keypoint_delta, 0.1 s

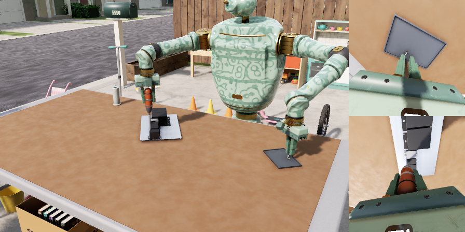R -136 493 1447, 0 100 -2, 98 0 21, 35. L 451 625 1155, 0 100 0, -36 0 93, 11. Base. Camera 662, -1 37 93, 100 3 0

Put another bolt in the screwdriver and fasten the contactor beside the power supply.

R499504500535500508466500493 L500500500 B500500500
